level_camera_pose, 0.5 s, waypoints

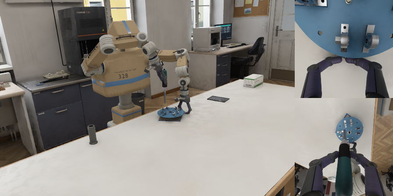R 83 376 1474, 35 92 15, -33 -3 94, 24, tips 0 -19 145, 0 21 146. L 222 645 1578, -1 100 0, -60 0 80, 7, tips 0 12 130, 0 -12 130. Base. Camera 643, -2 31 95, 100 7 0
R521594619535592515467497594024t500500500i500500500 L555661644499600500440500580007t500500500i500500500 B500500500

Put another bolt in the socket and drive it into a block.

R521594619535592516467497594009t500529485i500461478 L555661644500600500441500581000t500496501i500505501 B500499500
